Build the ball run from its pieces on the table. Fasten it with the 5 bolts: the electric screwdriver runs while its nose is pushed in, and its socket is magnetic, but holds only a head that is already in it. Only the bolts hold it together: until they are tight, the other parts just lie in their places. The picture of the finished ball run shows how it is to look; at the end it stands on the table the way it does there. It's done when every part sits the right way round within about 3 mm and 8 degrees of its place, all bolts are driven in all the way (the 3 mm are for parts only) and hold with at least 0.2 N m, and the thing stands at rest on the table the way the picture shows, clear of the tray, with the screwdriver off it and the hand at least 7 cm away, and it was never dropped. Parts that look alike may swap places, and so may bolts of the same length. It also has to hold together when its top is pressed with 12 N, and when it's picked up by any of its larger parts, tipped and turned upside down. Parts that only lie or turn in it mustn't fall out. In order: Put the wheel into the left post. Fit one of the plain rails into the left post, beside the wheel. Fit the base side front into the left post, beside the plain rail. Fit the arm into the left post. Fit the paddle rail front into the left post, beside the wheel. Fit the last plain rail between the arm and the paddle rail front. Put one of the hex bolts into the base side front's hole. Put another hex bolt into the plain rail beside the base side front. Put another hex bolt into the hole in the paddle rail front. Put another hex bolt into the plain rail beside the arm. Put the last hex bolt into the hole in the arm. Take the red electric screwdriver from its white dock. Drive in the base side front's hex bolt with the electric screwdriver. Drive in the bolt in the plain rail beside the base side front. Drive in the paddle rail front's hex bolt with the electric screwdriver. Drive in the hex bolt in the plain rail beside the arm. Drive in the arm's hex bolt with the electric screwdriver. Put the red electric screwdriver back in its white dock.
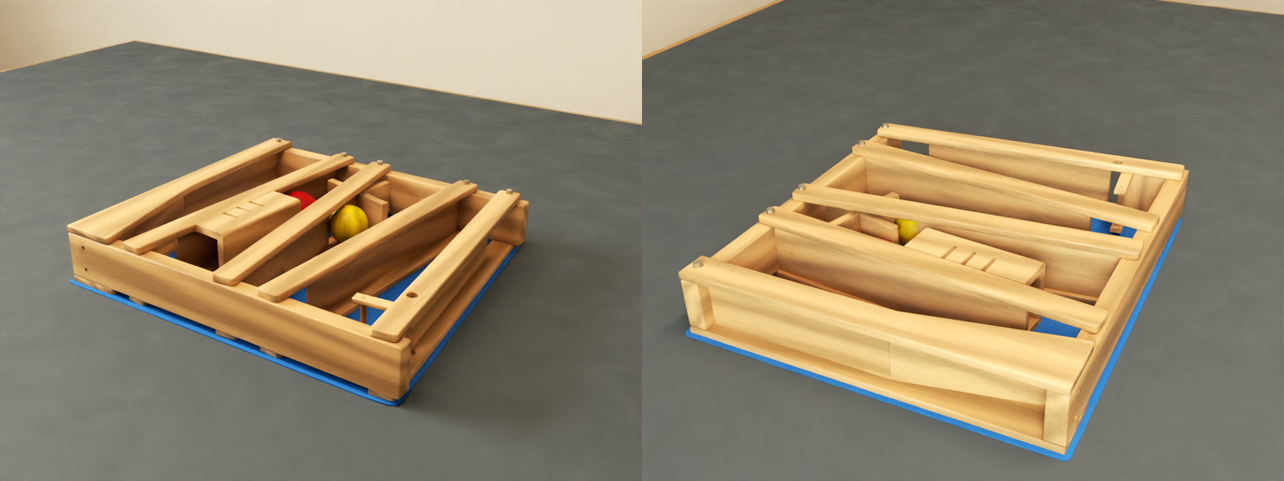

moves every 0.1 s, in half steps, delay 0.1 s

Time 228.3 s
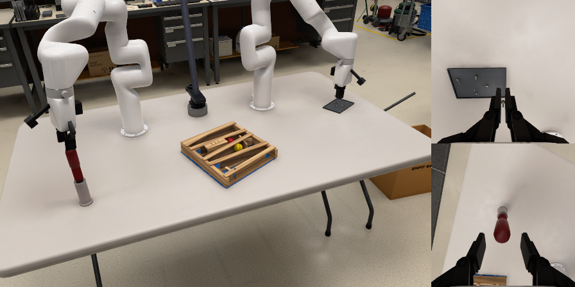C532 R376643488489599491434500575058e394565599 L641681645498600498426497432006e556564674

L455470423500564520500
L451482413498570521500
L443496411498572523500
L440498416498570523500
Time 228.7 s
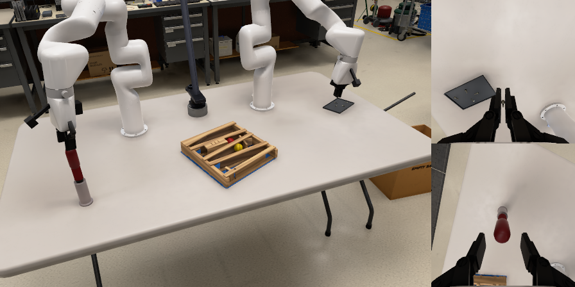C532 R376643488489599491434500575058e394565599 L632674629486599502405487472006e556564673

L431502423496570523500
L427502434494566523500
L422502439492564524500
L413502435491566526500
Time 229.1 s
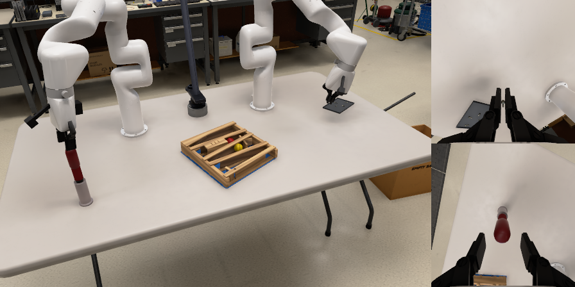C532 R376643488489599491434500575058e394565599 L618673613474596510406472520006e559564665

L410500441491564526500
L409500448491560528500
L405498450491560528500
L406498456491558530500
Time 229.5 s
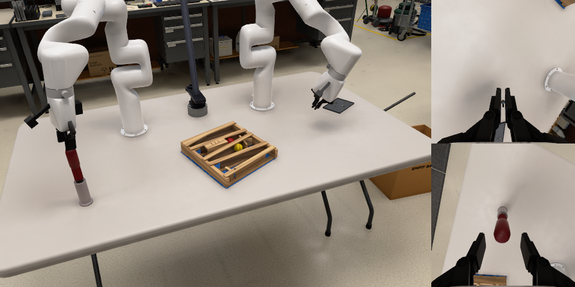C532 R376643488489599491434500575058e394565599 L599673601463591518433460562006e559565658

L403494457489558530500
L401494461490556532500
L404496467490554532500
L404500473490554534500
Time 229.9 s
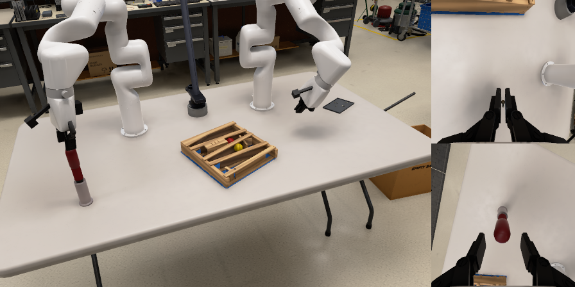C532 R376643488489599491434500575058e394565599 L579672592454584530474455585006e559566651

L401500482490554536500
L396498487489554539500
L393498491489554539500
L393498495489552541500e481512463
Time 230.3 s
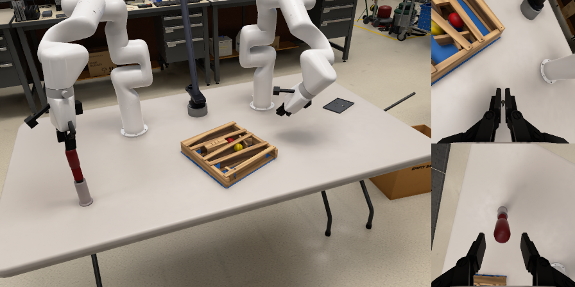C532 R376643488489599491434500575058e394565599 L558672588449574544521461590006e557568643

L394500501490550543500
L395500505490548545500
L401502514492544542500
L412506520495540538500
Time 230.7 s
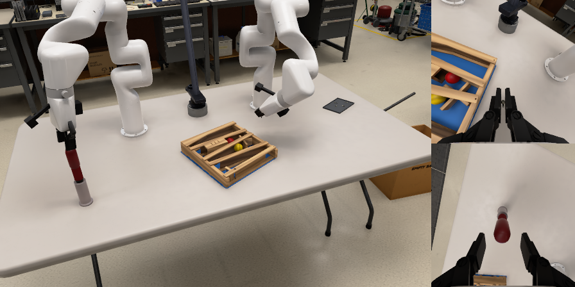C532 R376643488489599491434500575058e394565599 L536672587447562558561481577006e554571636

L429516525495530529500
L448526526498518521500
L466530523498508511500
L481530518
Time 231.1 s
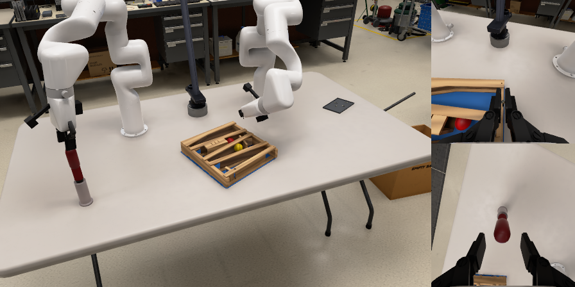C532 R376643488489599491434500575058e394565599 L520675592449553568580499561006e551574631

L490522510
L496514509500500500500
L499508504
hold
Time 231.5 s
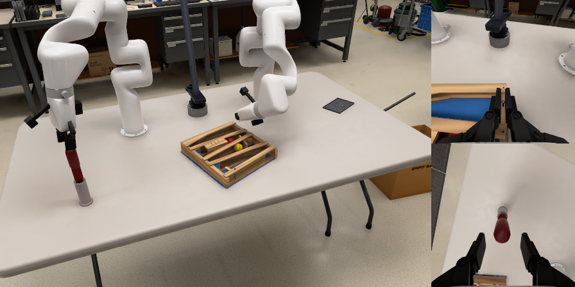C532 R376643488489599491434500575058e394565599 L518680595449552568580501560006e550574630

L500500500
hold
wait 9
L498502502
L490506512497500496500
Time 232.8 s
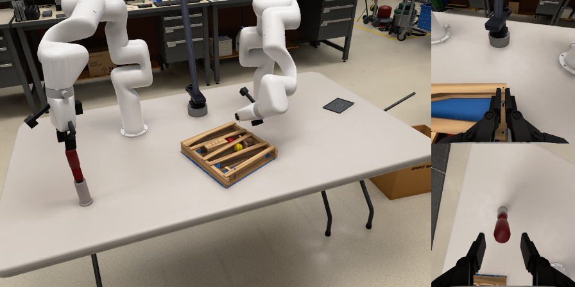C532 R376643488489599491434500575058e394565599 L518680595449552568580501560006e550574630

L482508524495500495500
L477512531491500494500
L479514530488500492500
L479512528488500492500
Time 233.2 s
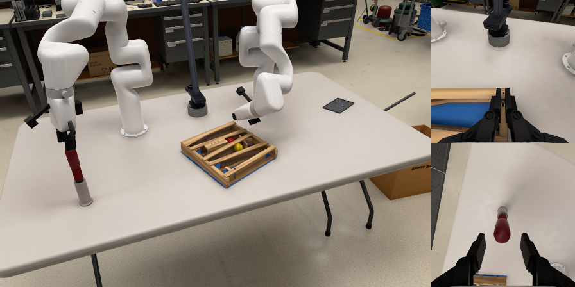C532 R376643488489599491434500575058e394565599 L515682599450556567580500560006e549572633

L480508526491500494500
L484508521
L489508516
L492506512
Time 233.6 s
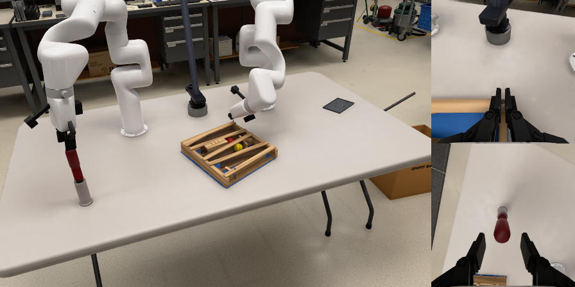C532 R376643488489599491434500575058e394565599 L510684605453562563580500559006e548569640

L495504507
L498504502
L500504500
L500506500
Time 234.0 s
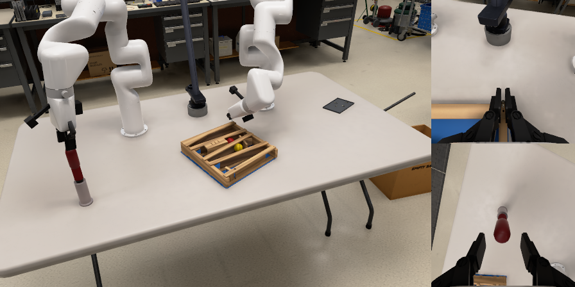C532 R376643488489599491434500575058e394565599 L509685606453562563580500560006e548569640

L500508500
hold
L500506502500500498500
hold
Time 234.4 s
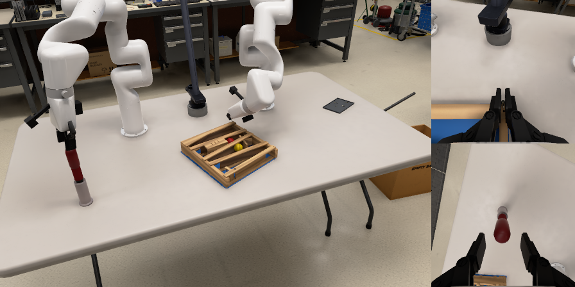C532 R376643488489599491434500575058e394565599 L509685606453562563580500559006e548569640

hold
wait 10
L502504500498502502500
L502500498497504505500
L503498495
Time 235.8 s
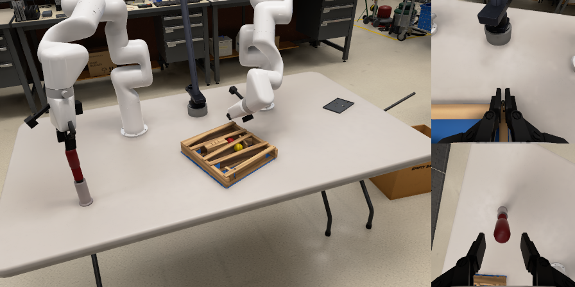C532 R376643488489599491434500575058e394565599 L509685606453562563581501559006e548569640

L505500495
L506502497
L504504497
hold
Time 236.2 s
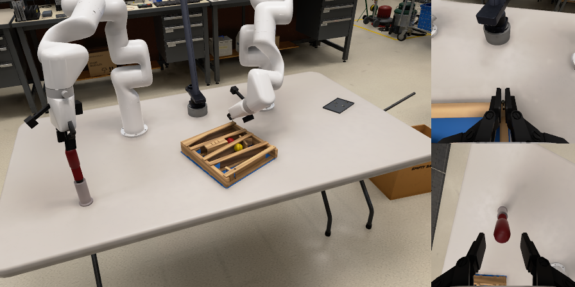C532 R376643488489599491434500575058e394565599 L510685606453562563581503558006e548569640

L503504495
hold
hold
L505504495
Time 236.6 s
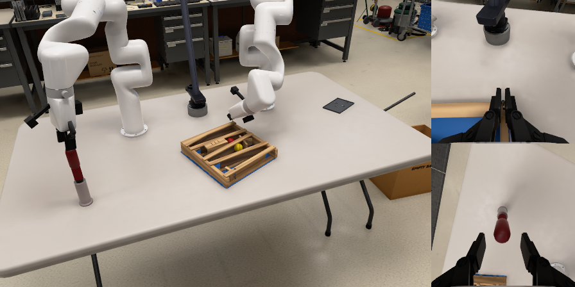C532 R376643488489599491434500575058e394565599 L510685605453561563582503558006e548570639

hold
L507504495500500500500
L507502495502500502500
L507502493505500503500
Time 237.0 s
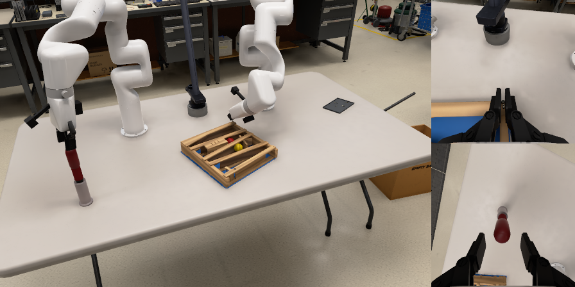C532 R376643488489599491434500575058e394565599 L510685605453561564582503557006e548570639

L503502495507498505500
L500502498512500508500
L500502500512500510500
L502500498514500510500
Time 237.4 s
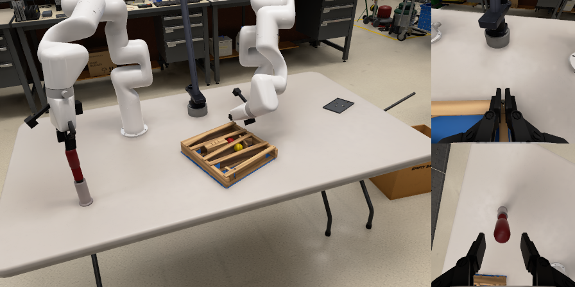C532 R376643488489599491434500575058e394565599 L511685604450554568582503558006e548572634

L502500498514500510500
L501500496514500512500
L503500493514500512500e499524464
L503500495512500508500
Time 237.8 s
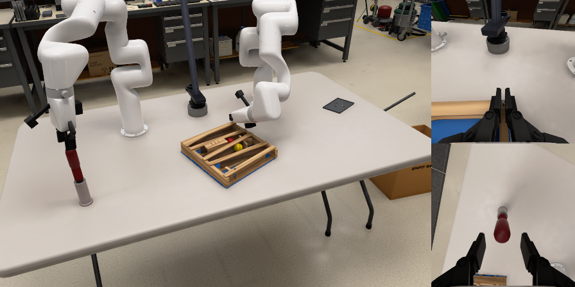C532 R376643488489599491434500575058e394565599 L511685604446544572581503558006e549576627

L502502498
hold
hold
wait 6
L500500498500500500514
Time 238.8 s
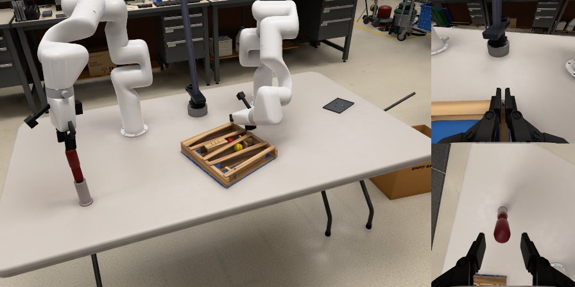C532 R376643488489599491434500575058e394565599 L512686603446540574581503558006e549578624

L500500498500500500506
hold
L500500502
hold
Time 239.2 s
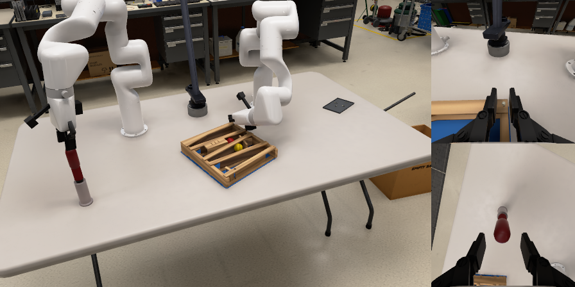C532 R376643488489599491434500575058e394565599 L512686603446540574581503558017e549578624

hold
hold
hold
hold
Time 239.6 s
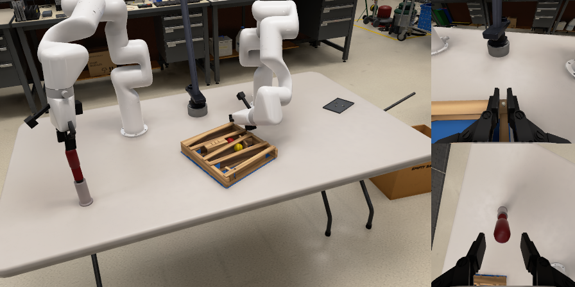C532 R376643488489599491434500575058e394565599 L512686603446540574581503558012e549578624

L500496500
L502490498
L504484491495500497500
L511478484491500494500
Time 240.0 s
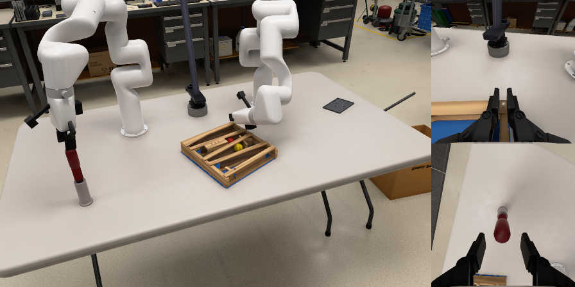C532 R376643488489599491434500575058e394565599 L512684603446540574581503558012e549578624

L521476470481500487500
L530478462476500482500
L526480463476500482500
L518486476483500487500
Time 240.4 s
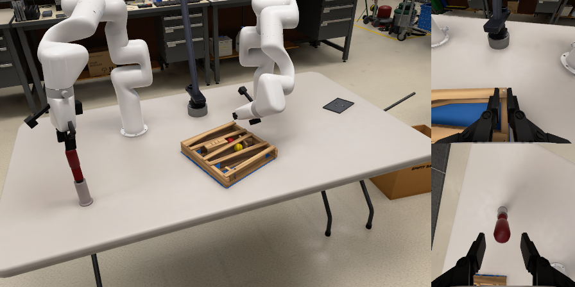C532 R376643488489599491434500575058e394565599 L516680596450555567581503558012e549574631

L508492490491500494500
hold
L500500500
hold
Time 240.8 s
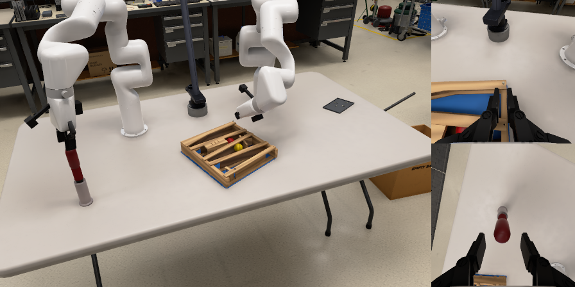C532 R376643488489599491434500575058e394565599 L518678594453561564581503558012e549571636

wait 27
L500498500
L502492502
L511488504498496498500
L528486509495488497500
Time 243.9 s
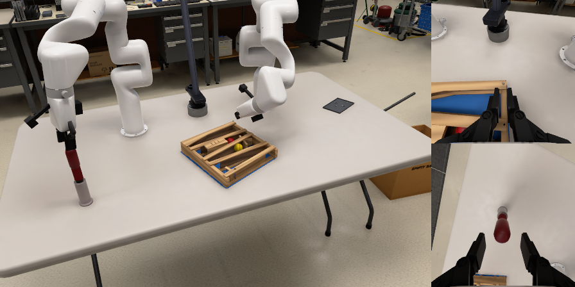C532 R376643488489599491434500575058e394565599 L518678594453561564581503558012e549571636

L549486511493480493500
R500500500 L572490513490470490500
L586496515488464488500
L598502514487462486500
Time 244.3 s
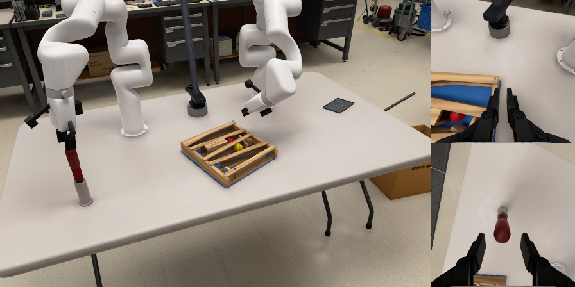C532 R376643488489599491434500575058e394565599 L527675597448566554573502568012e552567646

L597502517489462484500
L597500521491462483500
L600498526491462483500
L593500532493464483500
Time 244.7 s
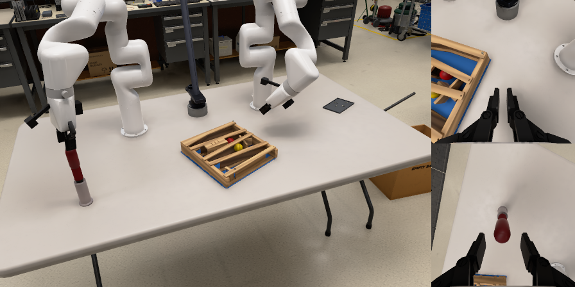C532 R376643488489599491434500575058e394565599 L548675600443575532551502586012e554564661

L596502533495464483500
L596502533494464481500
L595502531496464480500
L598502533498464480500
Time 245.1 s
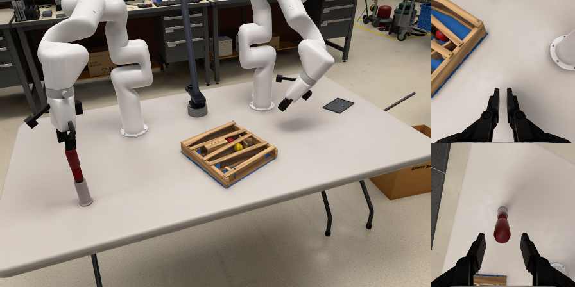C532 R376643488489599491434500575058e394565599 L568675607446583513526502596012e553564673

L594502536499464482500
L591502540501464482500
L590502544500464480500
L589502555502464479500
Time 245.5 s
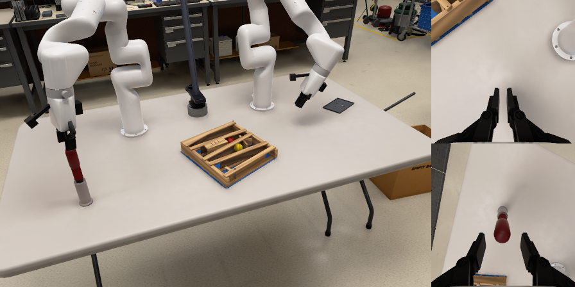C532 R376643488489599491434500575058e394565599 L588676615456590499500501600012e551565680

L589502561505464481500
L587502561507464482500
L589502561507464482500
L585504562507464482500
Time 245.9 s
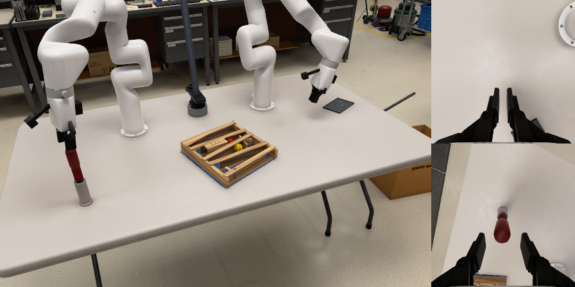C532 R376643488489599491434500575058e394565599 L607676627469595491473501596012e548566683

L579510563509464482500
L577518567511462482500
L572522568511464484500
L570522568511464484500
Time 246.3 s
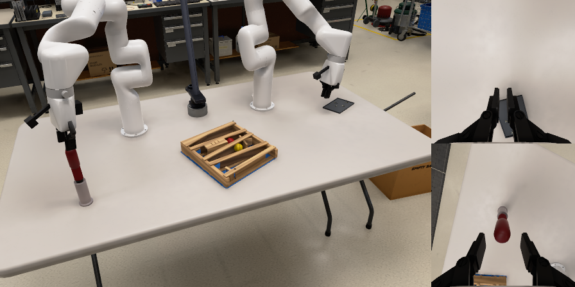C532 R376643488489599491434500575058e394565599 L624678640484598490448500586012e548565681

L567524563512468486500
L555532553510472490500
L541538543509480492500
L525538526507488493500
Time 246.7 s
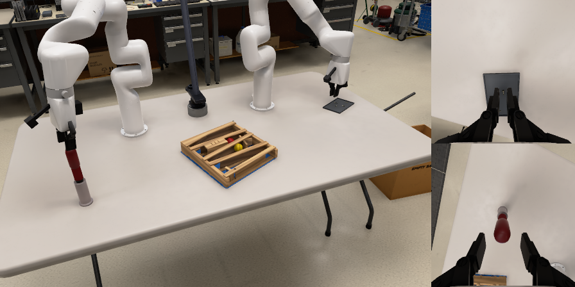C532 R376643488489599491434500575058e394565599 L637684654494600495429500571012e554564675

L515534514
L505524503
L502514500
L502506498500500500500
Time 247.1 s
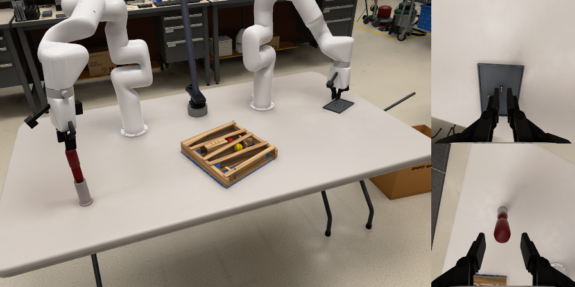C532 R376643488489599491434500575058e394565599 L641691658497600497425500567012e561565669

hold
hold
hold
hold
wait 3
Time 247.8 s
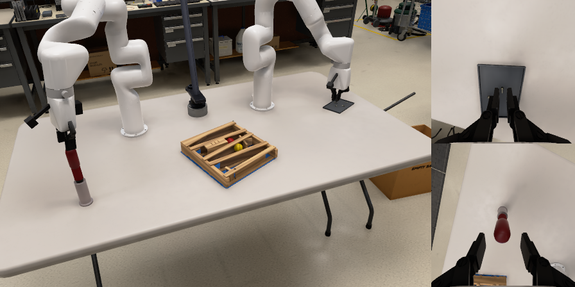C532 R376643488489599491434500575058e394565599 L641691657497600497425500567012e562565669

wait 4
L500506500
L500516500
L502530498
L502538498
L501538496
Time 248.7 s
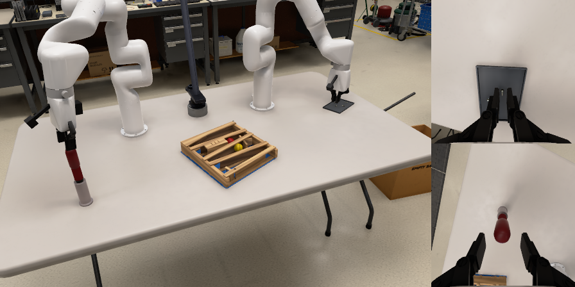C532 R376643488489599491434500575058e394565599 L641695657497600497425500567012e564565666

L502530500
L502518500
L500508502500500498500
L500504500
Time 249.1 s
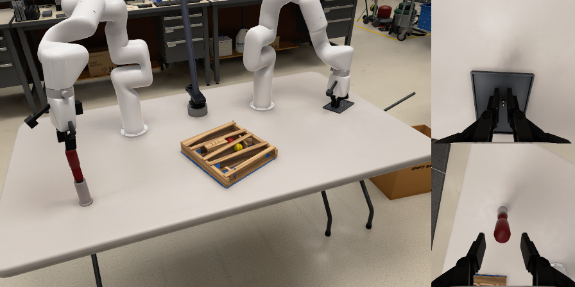C532 R376643488489599491434500575058e394565599 L641701657497600497425500566012e570567660

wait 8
L498502500500500500494
L498502500500500500494
L498502500500500500494
L500502500500500500489
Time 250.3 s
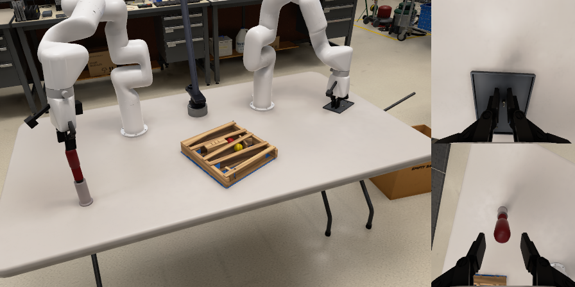C532 R376643488489599491434500575058e394565599 L641701657498600497426500567011e570567660

hold
hold
L500498500
L498492500
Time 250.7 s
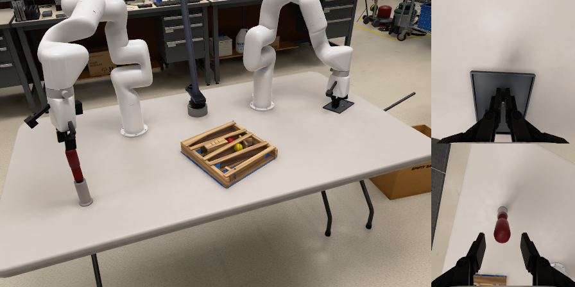C532 R376643488489599491434500575058e394565599 L641701657498600497426500567006e570567660

L498480500
L500468500
L500464502
L500468502
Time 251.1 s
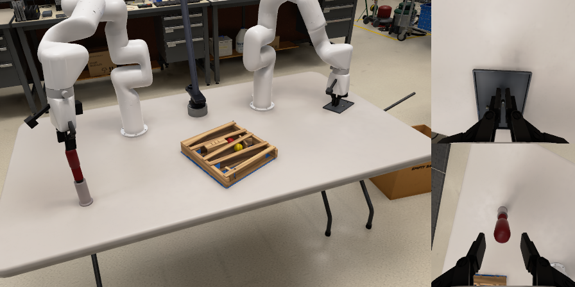C532 R376643488489599491434500575058e394565599 L641697657498600497426500567006e566566664

L500478500
L500490500
hold
hold
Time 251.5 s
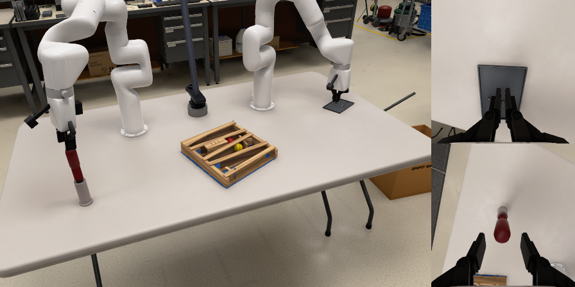C532 R376643488489599491434500575058e394565599 L641693657498600497426500567006e562565668

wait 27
L500498500
L500492500
L500484500
L494474491498506502500
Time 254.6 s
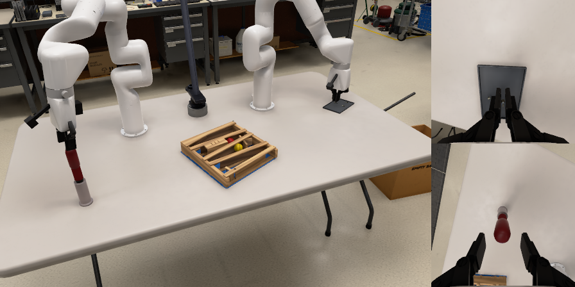C532 R376643488489599491434500575058e394565599 L641692657498600497426500567006e562565668

L484464479495512505500
L469458455492520510500
L453456435490528514500
L443456421489534516500
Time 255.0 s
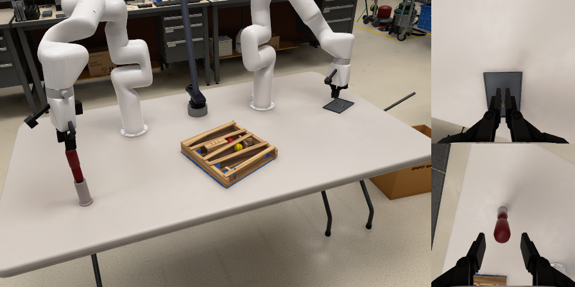C532 R376643488489599491434500575058e394565599 L636684651493600493433500574006e556564674

L442458419489536518500
L440464418490538520500
L436468416490540520500
L431478421490538522500
